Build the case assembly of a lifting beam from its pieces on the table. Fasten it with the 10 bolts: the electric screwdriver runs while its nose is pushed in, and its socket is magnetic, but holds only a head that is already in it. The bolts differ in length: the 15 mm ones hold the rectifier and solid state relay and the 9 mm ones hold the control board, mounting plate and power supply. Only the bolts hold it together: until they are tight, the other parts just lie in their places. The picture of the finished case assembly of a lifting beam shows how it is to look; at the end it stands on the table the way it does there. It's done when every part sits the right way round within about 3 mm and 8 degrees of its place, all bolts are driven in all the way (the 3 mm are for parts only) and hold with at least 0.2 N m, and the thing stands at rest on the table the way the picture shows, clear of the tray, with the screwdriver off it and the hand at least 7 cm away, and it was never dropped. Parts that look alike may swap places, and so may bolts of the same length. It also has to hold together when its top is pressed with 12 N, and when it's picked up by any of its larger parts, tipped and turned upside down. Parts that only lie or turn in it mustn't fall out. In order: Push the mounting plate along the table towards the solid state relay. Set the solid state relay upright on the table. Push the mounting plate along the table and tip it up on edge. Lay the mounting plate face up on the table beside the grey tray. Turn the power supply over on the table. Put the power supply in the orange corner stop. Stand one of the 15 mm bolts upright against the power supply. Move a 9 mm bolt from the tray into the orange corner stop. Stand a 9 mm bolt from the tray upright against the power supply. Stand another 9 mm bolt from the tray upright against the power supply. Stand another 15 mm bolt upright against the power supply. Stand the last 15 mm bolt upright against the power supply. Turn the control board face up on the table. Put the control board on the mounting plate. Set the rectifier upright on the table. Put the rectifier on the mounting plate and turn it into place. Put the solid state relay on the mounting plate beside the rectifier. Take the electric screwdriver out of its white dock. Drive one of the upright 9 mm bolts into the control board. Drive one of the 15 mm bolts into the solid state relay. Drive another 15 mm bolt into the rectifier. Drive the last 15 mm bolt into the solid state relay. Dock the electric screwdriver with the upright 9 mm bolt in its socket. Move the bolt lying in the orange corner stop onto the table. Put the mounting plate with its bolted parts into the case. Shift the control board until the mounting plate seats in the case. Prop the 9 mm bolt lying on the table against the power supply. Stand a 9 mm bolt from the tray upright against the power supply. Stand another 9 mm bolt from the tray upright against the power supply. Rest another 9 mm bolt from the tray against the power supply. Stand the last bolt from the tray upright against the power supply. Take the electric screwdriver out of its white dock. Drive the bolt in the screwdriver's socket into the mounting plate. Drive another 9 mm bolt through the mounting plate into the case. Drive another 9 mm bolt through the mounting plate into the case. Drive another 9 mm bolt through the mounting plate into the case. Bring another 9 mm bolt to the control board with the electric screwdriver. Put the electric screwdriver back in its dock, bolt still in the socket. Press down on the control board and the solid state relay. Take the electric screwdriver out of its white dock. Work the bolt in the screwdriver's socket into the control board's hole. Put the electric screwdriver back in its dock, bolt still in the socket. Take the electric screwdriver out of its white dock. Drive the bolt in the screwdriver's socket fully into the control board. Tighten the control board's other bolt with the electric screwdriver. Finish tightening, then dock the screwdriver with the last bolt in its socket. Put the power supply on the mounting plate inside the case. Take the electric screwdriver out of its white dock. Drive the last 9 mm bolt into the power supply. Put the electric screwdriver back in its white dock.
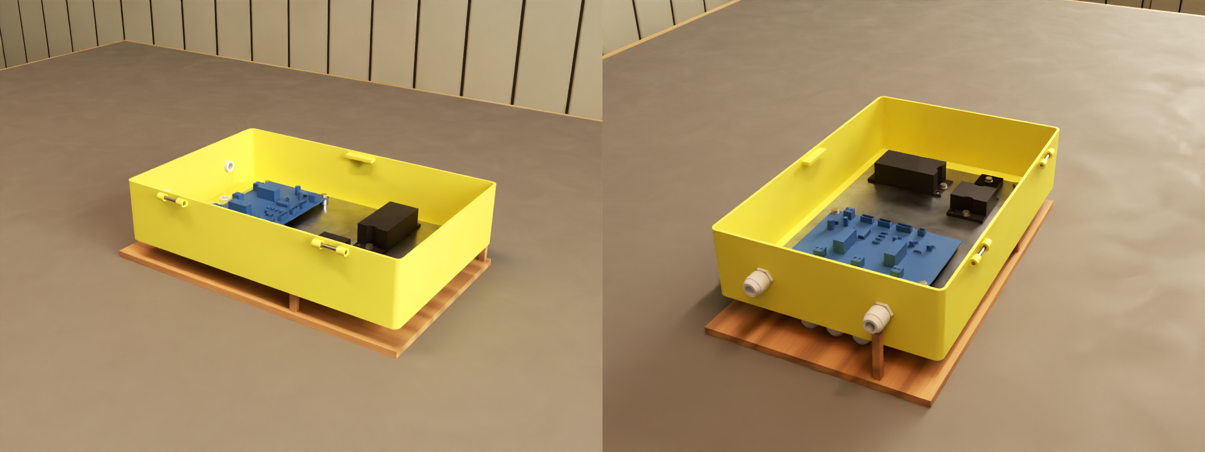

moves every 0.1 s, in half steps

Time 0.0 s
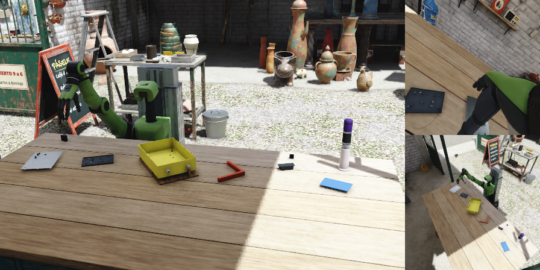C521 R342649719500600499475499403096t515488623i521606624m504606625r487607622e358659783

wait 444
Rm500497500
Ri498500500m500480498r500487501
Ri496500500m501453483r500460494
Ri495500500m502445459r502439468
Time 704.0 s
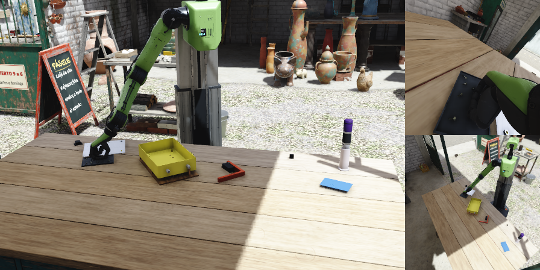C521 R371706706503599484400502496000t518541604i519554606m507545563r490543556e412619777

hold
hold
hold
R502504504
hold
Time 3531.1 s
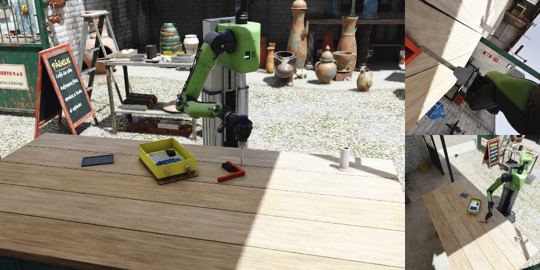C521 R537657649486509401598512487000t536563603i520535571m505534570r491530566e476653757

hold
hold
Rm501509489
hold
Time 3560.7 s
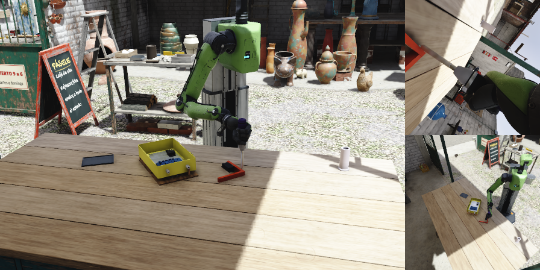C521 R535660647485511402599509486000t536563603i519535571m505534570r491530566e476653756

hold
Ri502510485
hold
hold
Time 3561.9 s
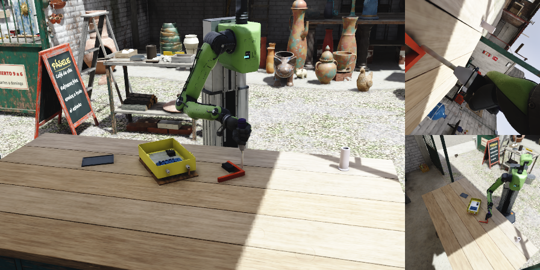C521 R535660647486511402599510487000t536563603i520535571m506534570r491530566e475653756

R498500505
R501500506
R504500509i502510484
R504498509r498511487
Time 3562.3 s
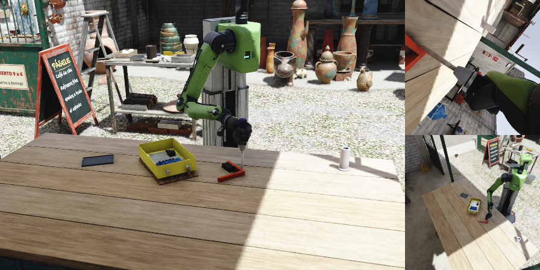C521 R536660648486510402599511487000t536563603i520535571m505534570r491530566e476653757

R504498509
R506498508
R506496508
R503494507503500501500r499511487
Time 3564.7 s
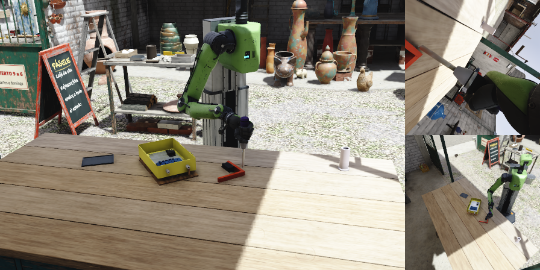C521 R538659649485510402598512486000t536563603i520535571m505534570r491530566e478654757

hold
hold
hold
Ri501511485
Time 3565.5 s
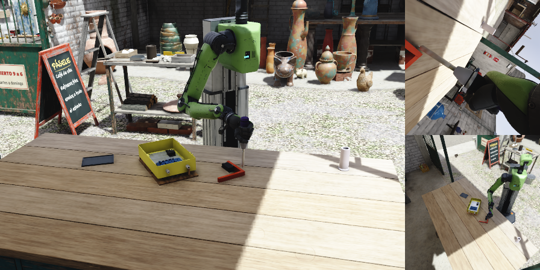C521 R538659649485510402598512486000t536563603i519535571m505534570r491530566e478654757

hold
hold
hold
Ri502511485
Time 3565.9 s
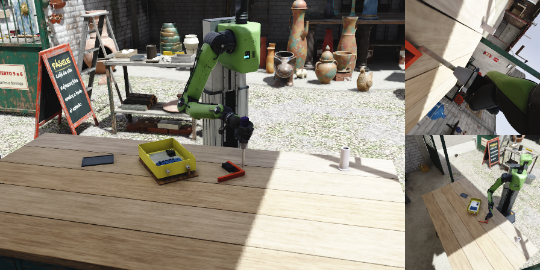C521 R538659649485510402598512486000t536563603i519535571m505534570r491530566e478654757

hold
hold
hold
hold
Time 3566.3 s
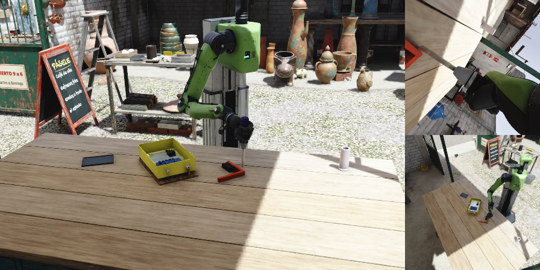C521 R538659649485510402598512486000t536563603i519535571m505534570r491530566e478654757

hold
hold
hold
hold
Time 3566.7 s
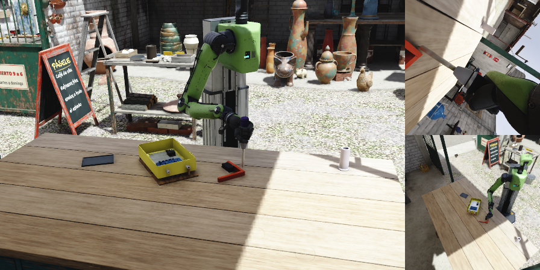C521 R538659649485510402598512486000t536563603i519535571m505534570r491530566e478654757

hold
hold
hold
Ri502511485
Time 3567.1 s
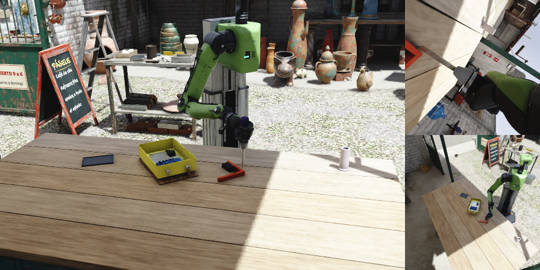C521 R538659649485510402598512486000t536563603i519535571m505534570r491530566e478654757

Rm501509488
hold
hold
hold
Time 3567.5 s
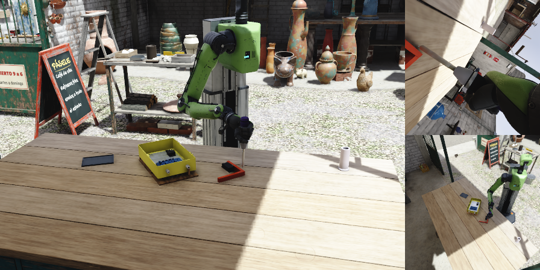C521 R538659649485510402598512486000t536563603i520535571m506534570r491530566e478654757

hold
Rm500509488
hold
hold
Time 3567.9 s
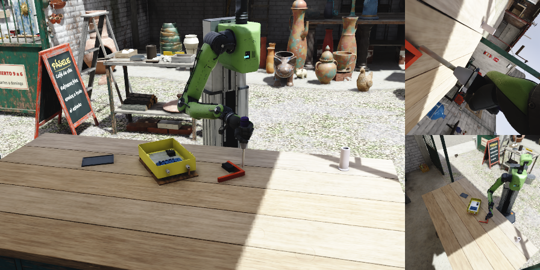C521 R538659649485510402598512486000t536563603i520535571m506534570r491530566e478654757

hold
hold
Ri503511485
hold
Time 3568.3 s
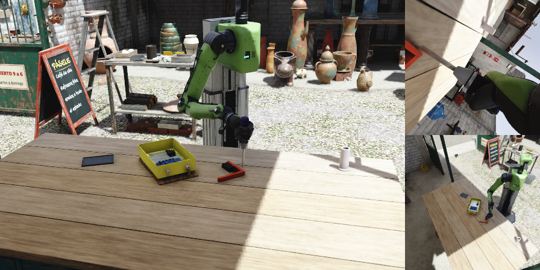C521 R538659649485510402598512486000t536563603i520535571m506534570r491530566e478654757

hold
hold
hold
Ri502511485
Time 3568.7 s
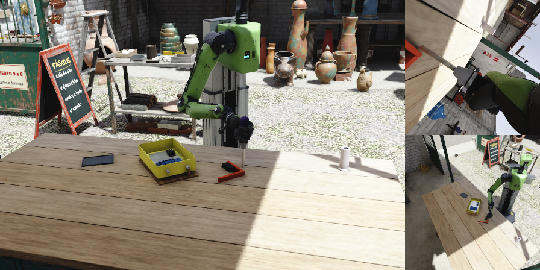C521 R538659649485510402598512486000t536563603i520535571m506534570r491530566e478654757

hold
Rm499509489
hold
hold
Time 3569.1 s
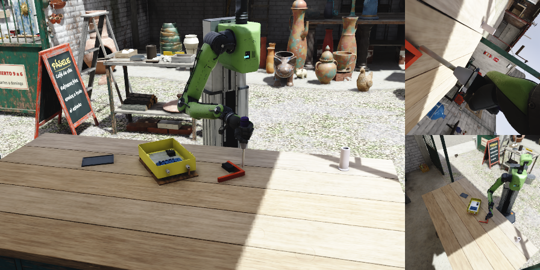C521 R538659649485510402598512486000t536563603i520535571m505534570r491530566e478654757

hold
hold
hold
hold
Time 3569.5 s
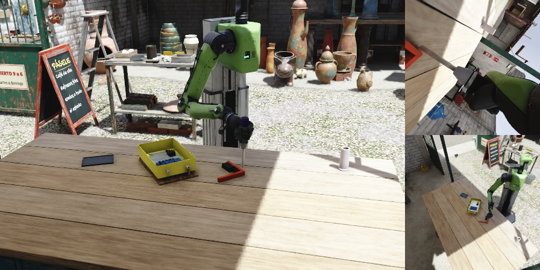C521 R538659649485510402598512486000t536563603i520535571m505534570r491530566e478654757

Ri501511485m500509488
hold
hold
hold
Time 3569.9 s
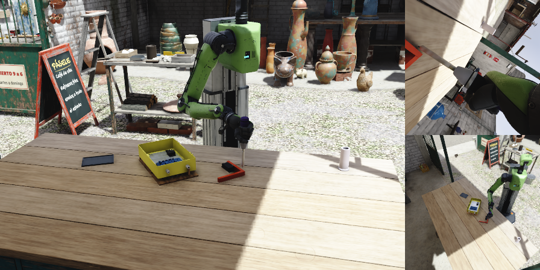C521 R538659649485510402598512486000t536563603i519535571m505534570r491530566e478654757

hold
Rm501509489
hold
Ri502511485
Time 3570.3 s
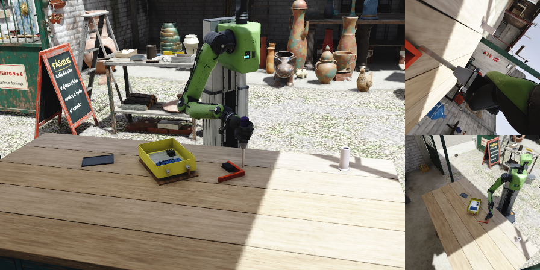C521 R538659649485510402598512486000t536563603i519535571m506534570r491530566e478654757

hold
hold
hold
hold
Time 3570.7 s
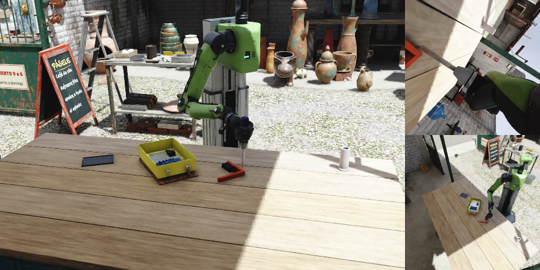C521 R538659649485510402598512486000t536563603i519535571m506534570r491530566e478654757

hold
hold
hold
Rm500509488
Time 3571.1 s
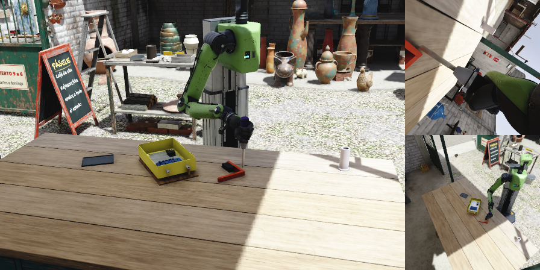C521 R538659649485510402598512486000t536563603i519535571m506534570r491530566e478654757

hold
hold
hold
hold
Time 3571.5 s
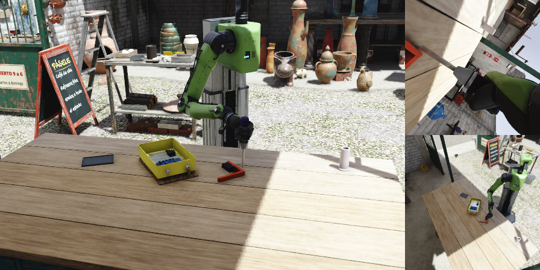C521 R538659649485510402598512486000t536563603i519535571m506534570r491530566e478654757

hold
hold
hold
Rm499509489
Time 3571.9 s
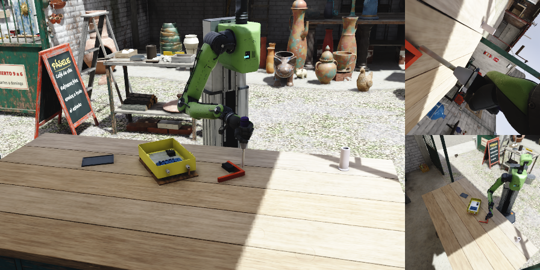C521 R538659649485510402598512486000t536563603i519535571m506534570r491530566e478654757

hold
hold
hold
hold
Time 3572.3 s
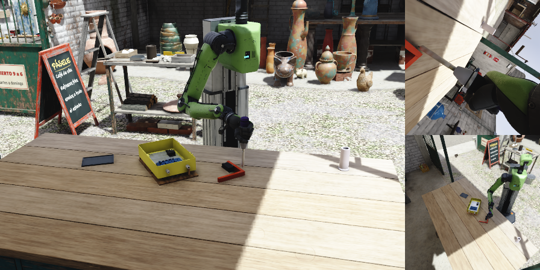C521 R538659649485510402598512486000t536563603i519535571m505534570r491530566e478654757

hold
Rm500509488
Ri503511485
hold
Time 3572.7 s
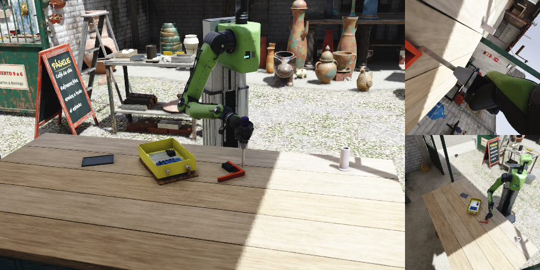C521 R538659649485510402598512486000t536563603i520535571m505534570r491530566e478654757

Rm501509489
hold
hold
hold
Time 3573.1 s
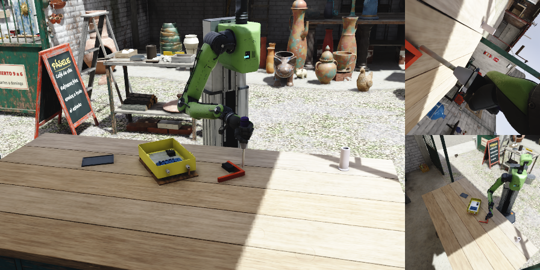C521 R538659649485510402598512486000t536563603i520535571m506534570r491530566e478654757

Ri502511485
hold
hold
hold
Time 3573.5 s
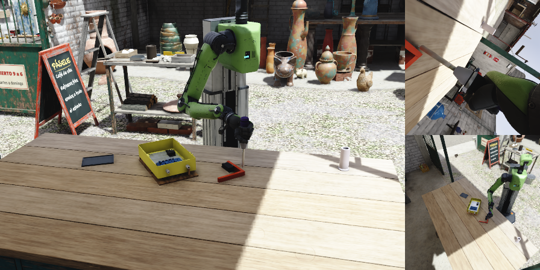C521 R538659649485510402598512486000t536563603i520535571m506534570r491530566e478654757

Rm500509488
hold
hold
Ri501511485
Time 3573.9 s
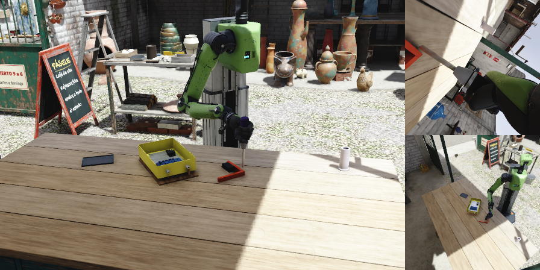C521 R538659649485510402598512486000t536563603i520535571m506534570r491530566e478654757

hold
Rm499509489
hold
hold
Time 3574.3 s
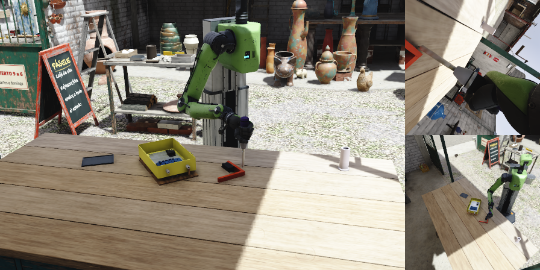C521 R538659649485510402598512486000t536563603i519535571m505534570r491530566e478654757

hold
hold
hold
Rm500509488
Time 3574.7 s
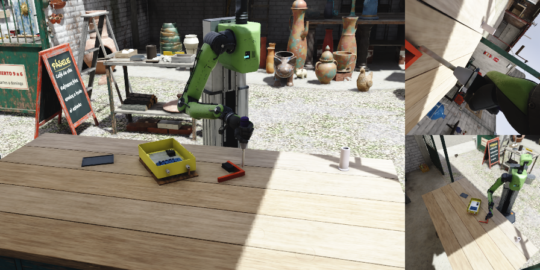C521 R538659649485510402598512486000t536563603i519535571m505534570r491530566e478654757

hold
hold
Ri502511486m501509488
hold
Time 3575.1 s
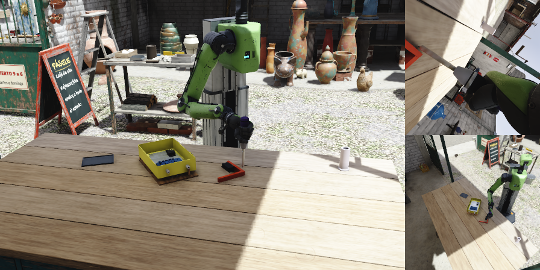C521 R538659649485510402598512486000t536563603i519535571m505534570r491530566e478654757

hold
hold
hold
hold
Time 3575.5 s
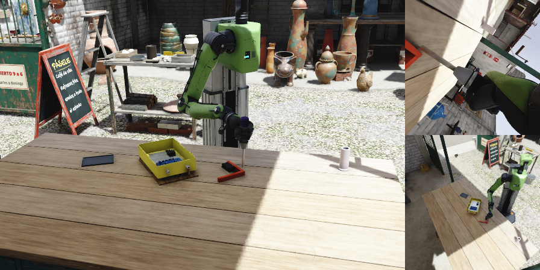C521 R538659649485510402598512486000t536563603i520535571m506534570r491530566e478654757

hold
hold
hold
Ri502510485
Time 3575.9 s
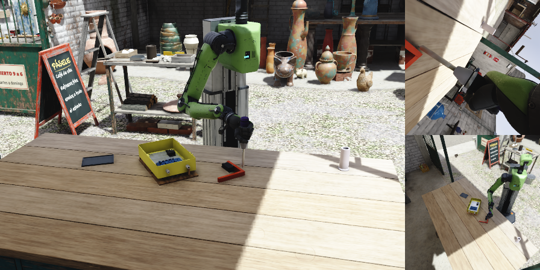C521 R538659649485510402598512486000t536563603i520535571m506534570r491530566e478654757

hold
Rm500509488
hold
hold
